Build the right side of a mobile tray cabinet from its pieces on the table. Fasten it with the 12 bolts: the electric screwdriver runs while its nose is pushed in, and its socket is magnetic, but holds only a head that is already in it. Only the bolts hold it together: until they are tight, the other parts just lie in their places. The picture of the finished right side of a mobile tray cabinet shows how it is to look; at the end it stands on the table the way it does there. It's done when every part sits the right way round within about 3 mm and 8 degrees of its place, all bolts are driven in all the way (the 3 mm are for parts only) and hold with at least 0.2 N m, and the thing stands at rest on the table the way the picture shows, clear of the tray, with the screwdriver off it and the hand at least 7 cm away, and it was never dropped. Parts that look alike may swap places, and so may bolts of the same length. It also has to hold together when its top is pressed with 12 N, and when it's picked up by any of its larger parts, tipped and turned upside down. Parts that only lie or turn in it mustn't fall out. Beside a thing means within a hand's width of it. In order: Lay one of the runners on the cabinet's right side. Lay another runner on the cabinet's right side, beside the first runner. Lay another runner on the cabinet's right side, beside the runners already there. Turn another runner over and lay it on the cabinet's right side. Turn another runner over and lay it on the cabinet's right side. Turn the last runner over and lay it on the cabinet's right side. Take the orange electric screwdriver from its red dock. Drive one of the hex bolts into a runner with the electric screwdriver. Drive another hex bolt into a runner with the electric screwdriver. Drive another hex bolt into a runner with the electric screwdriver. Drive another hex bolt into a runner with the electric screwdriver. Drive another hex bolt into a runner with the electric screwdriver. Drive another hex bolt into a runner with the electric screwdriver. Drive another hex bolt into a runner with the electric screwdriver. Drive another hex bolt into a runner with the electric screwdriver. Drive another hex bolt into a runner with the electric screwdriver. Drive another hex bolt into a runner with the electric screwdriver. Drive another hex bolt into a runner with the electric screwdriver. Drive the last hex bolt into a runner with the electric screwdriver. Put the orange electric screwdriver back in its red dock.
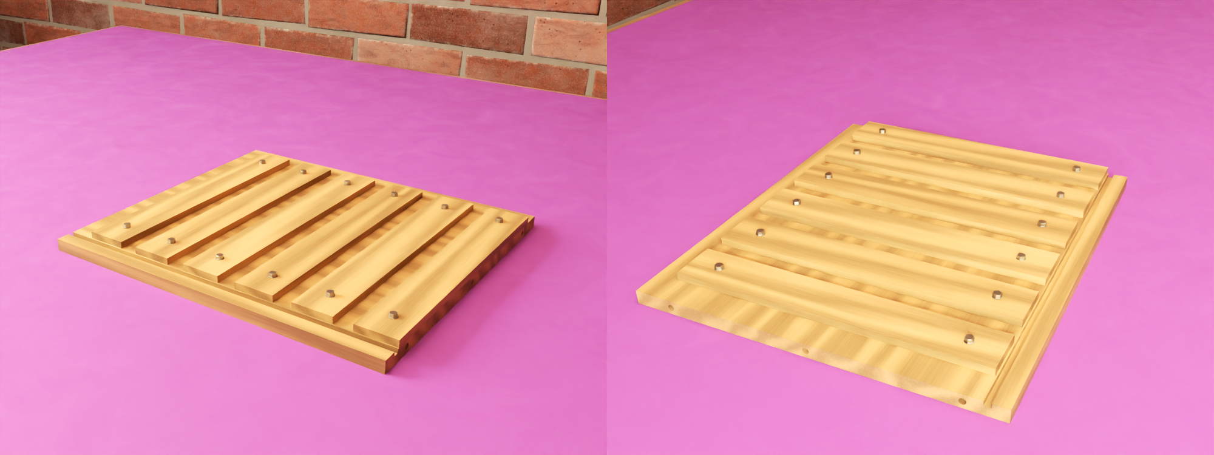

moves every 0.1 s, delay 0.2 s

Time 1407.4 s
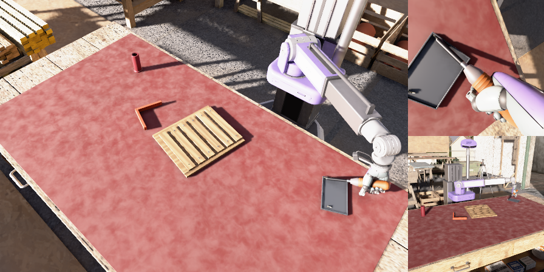C552 R650767386481562424537576553000t536565602i519532573m505529574r492526568l480527568e647717433

R499501505
R495499504
R495499503
R497499503502499498500
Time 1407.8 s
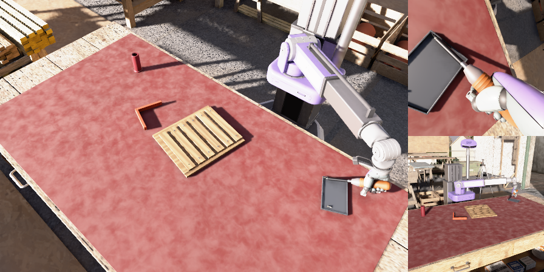C552 R652768387489571431538567563000t536565602i519532573m506529574r492526568l480527568e645716428

R500501504507496495500
R502501503509495494500r499501488
R505501500507497495500i501499493
R506500499505498496500
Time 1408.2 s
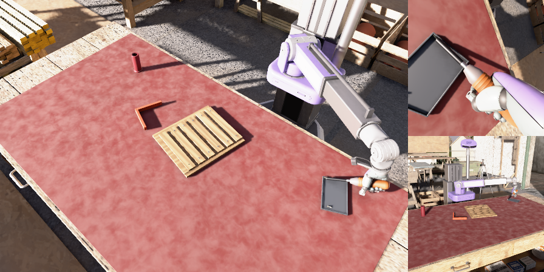C552 R651769388494576435537562569000t536565602i519531574m506529574r492526568l480527568e643716425

R507501502509495494500m500500498
R504501504510494493500
R499500504r500501488
R495499504502498497500
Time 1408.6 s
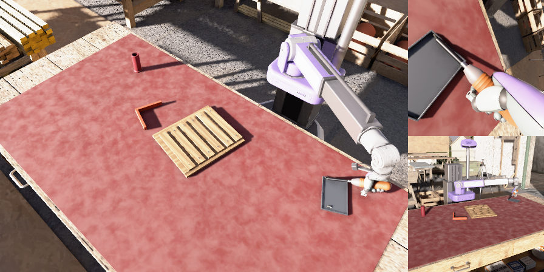C552 R653770389500581442537554575000t536565602i519531574m506529574r491526568l480527568e642716421

R495499503
R498499502502498497500
R501500503507496495500
R502499504509495494500
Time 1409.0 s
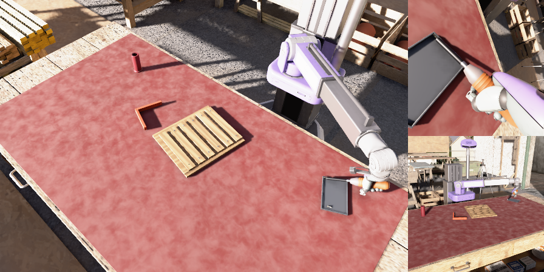C552 R653770390505585448536547580000t536565602i519531574m506529574r491526568l480527568e640717418

R502498502
R502496500t498503499i502499493r501501488l503501485
R502494499
R501492500
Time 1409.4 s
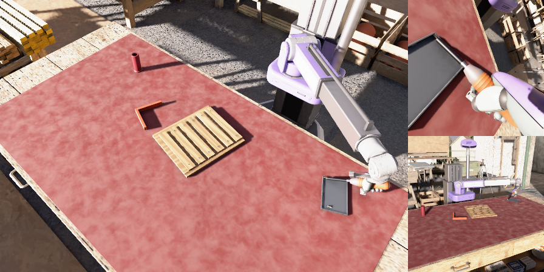C552 R654771391511589456534538586000t536565602i519531574m506529574r491526568l480527568e639717414

R500491501
R498490503499500499500m499500498
R496491506499500498500
R492490511498500496500t498504498i501499492
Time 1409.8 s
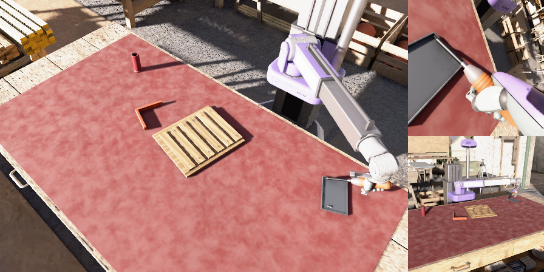C552 R654768391512589455534538586000t536565602i519531574m506529574r492526568l480528568e638715414

R486487516498500495500r500501488l502500485
R483485518497500495500
R486487515498500495500m501500498
R492491511t498504497
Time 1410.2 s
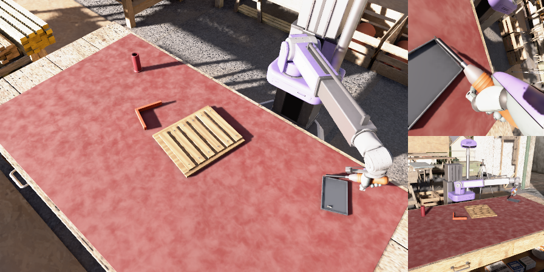C552 R652765394516587453536539585000t536565602i519531574m505529574r492526568l480528568e634713418

R496495506500500499500r499501488
Ri500500492
hold
Rm500499498
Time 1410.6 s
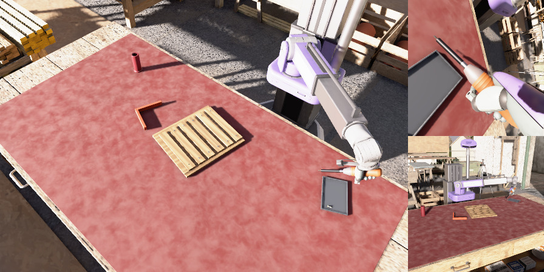C552 R648762398521585451538539584000t536565602i519531574m506529574r492526568l480527568e628711423

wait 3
Rt498503499
Rm500500498r500501488
Ri501499493
hold
Rt498503498
hold
hold
Rr501501488
hold
hold
Rl503500484
hold
hold
Rr500501488
